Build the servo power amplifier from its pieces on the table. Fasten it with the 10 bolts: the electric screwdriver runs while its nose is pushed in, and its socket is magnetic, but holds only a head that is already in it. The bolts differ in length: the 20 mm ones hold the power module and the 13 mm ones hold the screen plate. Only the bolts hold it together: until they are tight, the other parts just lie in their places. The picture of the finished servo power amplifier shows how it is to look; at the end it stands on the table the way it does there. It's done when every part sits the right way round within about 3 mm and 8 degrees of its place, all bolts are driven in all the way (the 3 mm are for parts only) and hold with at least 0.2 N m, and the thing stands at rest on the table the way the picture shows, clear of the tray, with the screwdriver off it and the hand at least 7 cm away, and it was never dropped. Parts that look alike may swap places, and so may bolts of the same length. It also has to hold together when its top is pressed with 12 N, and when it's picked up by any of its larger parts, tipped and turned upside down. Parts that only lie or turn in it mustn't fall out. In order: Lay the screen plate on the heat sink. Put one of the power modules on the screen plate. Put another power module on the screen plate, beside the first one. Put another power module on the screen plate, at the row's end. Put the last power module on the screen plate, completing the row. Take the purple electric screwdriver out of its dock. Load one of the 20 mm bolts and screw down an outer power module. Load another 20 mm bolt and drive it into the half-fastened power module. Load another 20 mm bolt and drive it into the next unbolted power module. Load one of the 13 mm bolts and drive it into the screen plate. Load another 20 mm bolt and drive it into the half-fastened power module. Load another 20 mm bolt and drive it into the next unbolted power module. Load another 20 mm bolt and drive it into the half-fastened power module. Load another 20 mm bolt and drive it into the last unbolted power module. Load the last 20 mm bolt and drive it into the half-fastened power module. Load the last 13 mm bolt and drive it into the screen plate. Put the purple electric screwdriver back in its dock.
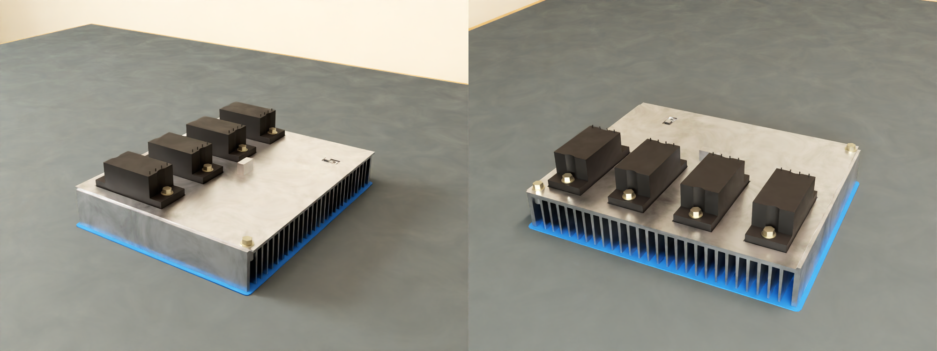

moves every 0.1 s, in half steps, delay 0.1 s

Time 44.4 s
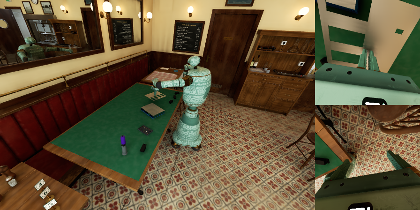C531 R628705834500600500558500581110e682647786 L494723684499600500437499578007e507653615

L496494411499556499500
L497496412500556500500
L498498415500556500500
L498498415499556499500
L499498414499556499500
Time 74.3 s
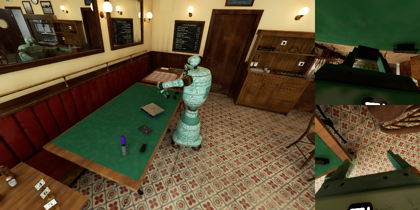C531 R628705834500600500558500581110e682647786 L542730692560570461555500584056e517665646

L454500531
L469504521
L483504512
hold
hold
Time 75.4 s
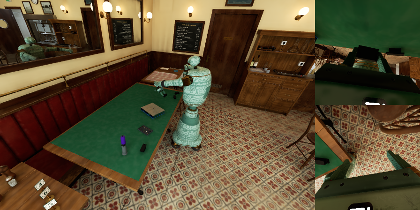C531 R628706834500600500558500581110e682647786 L531730699559571461555500584056e524665657

B488522523
B485529530
B482535537
B478540543
B476545547
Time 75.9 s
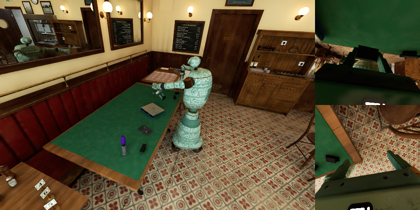C531 R608706818500600500550500587110e667647775 L525730674563571467546500589056e522665631

L501498496 B474548550
B472549552
B472550553
B473550552
B474548551
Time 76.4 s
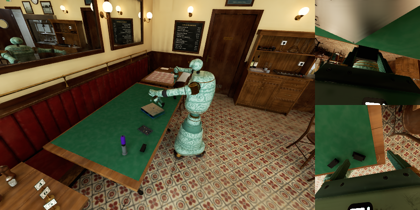C531 R576705780500600500532500595110e641647750 L522730623568571480528500596056e527665581

B475545548
B477542543
B480537538
B484531532
B488524525
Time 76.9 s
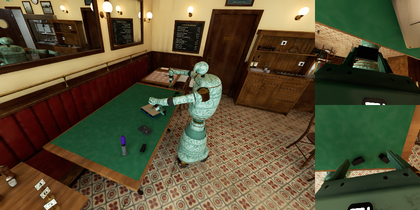C531 R553705741500600501515500599110e623647723 L527730577570571492511500599056e539665537

B491517518
B495510510
hold
hold
hold
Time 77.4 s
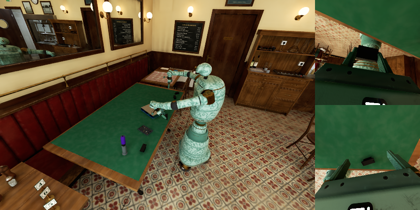C531 R547705727500600500510500600110e617647713 L530730562571571496505500600056e545665522

hold
hold
hold
hold
hold
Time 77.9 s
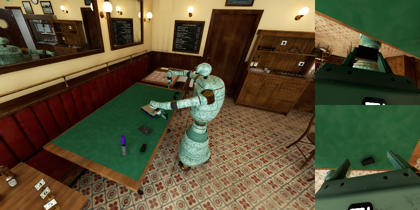C531 R547705727500600500510500600110e617647713 L530730562571571496506500600056e545665522

hold
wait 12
L497496503503502503500
L492494509507502510500
L481488518515504519500
L471480528522508526500
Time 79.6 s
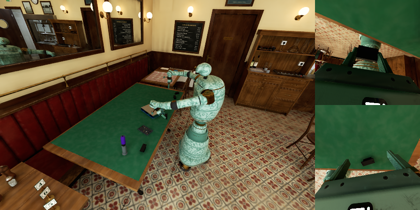C531 R547705728500600500510500600110e617647713 L529729563568573497507498600056e544664521

L461476535528512535500
L453474544531514543500
L449476551531514546500
L449480554531516549500
L449484554530518550500
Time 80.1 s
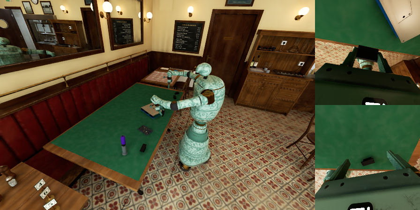C531 R547705728500600500510500600110e617647713 L518723574541591512522478595056e543661514

L449486554528518549500
L449488554527518550500e504512490
L446488554524516553500
L445492555521516553500
L446498557520516555500
